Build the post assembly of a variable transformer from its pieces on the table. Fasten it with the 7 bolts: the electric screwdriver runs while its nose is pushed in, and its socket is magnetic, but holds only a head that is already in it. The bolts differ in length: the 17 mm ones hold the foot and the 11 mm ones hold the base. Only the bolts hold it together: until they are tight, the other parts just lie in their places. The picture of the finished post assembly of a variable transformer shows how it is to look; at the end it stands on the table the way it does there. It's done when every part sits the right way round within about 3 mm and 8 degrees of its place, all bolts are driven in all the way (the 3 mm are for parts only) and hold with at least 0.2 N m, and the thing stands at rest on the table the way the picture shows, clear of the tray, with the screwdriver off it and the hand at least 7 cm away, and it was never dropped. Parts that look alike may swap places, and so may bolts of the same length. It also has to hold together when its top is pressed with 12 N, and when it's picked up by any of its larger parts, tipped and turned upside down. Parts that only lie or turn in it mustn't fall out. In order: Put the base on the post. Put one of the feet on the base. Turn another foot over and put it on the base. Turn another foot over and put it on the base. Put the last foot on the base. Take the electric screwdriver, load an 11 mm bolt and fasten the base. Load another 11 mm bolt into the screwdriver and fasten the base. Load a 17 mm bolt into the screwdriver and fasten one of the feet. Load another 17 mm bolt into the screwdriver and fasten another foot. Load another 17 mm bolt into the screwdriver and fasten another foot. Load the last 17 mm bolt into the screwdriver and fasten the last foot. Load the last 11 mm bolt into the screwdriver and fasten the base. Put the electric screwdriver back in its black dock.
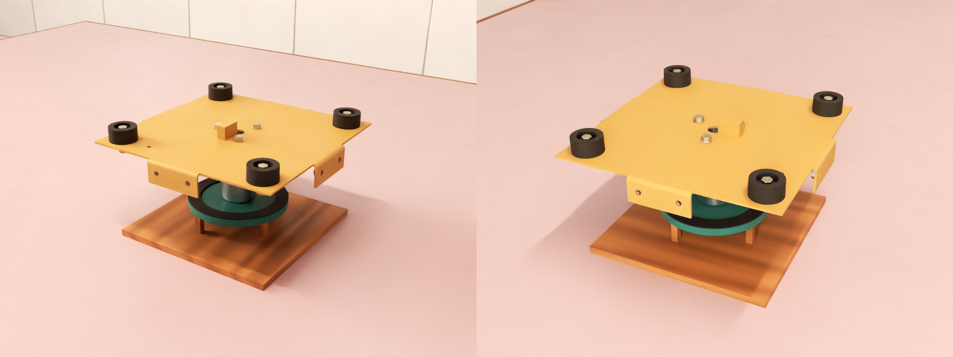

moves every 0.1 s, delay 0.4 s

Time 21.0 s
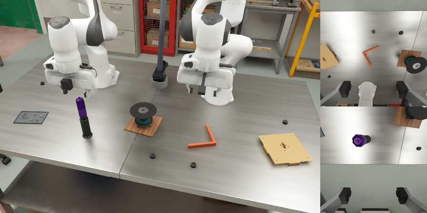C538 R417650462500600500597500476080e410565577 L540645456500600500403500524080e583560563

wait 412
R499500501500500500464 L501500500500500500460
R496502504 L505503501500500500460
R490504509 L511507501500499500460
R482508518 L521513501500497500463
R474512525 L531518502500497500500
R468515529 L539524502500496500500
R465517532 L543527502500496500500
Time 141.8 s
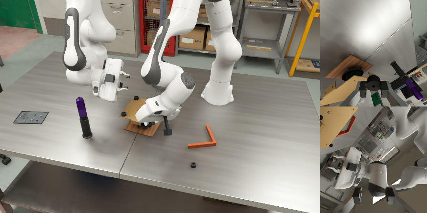C538 R466663504597500476516429569042e409563582 L488691469444582513427459445024e547571543

L495471534508501528500
L493472533508501528500
L491476528507501524500
L489483521505501520500
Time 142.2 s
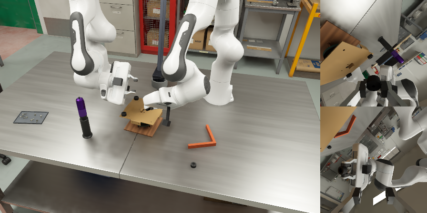C538 R473665502597500476517429568042e410564578 L485677484413545521452436439024e565564543

L488491513503501512500
L489497507
L493499503501500501500
hold
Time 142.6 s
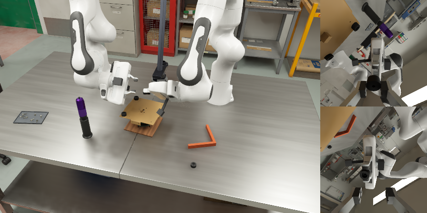C538 R473665502597500476517429568042e410564578 L483667497404512524475430433024e568563544

hold
hold
hold
hold
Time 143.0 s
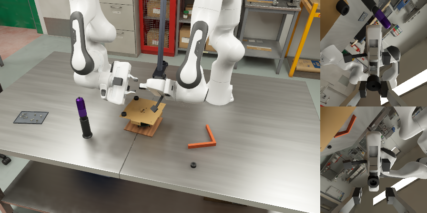C538 R473665502597500476517429568042e410564578 L478665500403500524482429431024e564564543

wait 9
R502500499
R506500498
R510500498
R511500498
R510501497
hold
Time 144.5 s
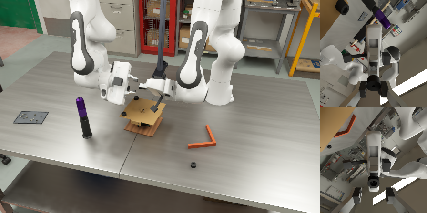C538 R474665502597500476517429568042e410564578 L478665500403500524483430431024e564564543

R502500500
R500499500500500500460
R500500500500500500460
R500500500500500500460
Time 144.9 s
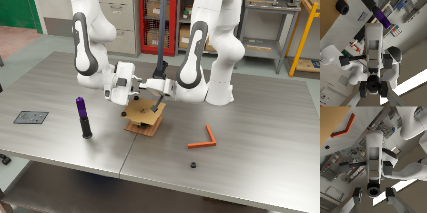C538 R478665500597500476517429568042e410565576 L478665500403500524483430431024e564564543

R500500500500500500469
hold
hold
hold
